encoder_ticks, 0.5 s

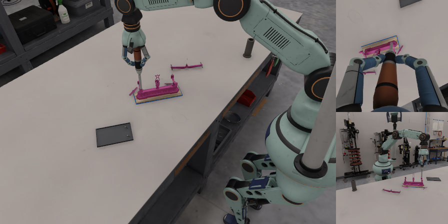R joints -17 45 52 -4 75 13, 610 176 226, 0 -2 -100, 100 9 0, 22, tips 0 -25 145, 15 7 144, -14 7 144. Torso joints 253. Base. Camera -13 787 836, 42 -55 -73, -80 -60 -1
1859,2556,2636,2002,2906,2191,22,0,-25,145,15,7,144,-14,7,144,253,0,0,2048

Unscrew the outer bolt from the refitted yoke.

1856,2541,2664,2004,2879,1625,7,-1,5,128,-3,-8,131,11,-18,120,253,0,0,2048
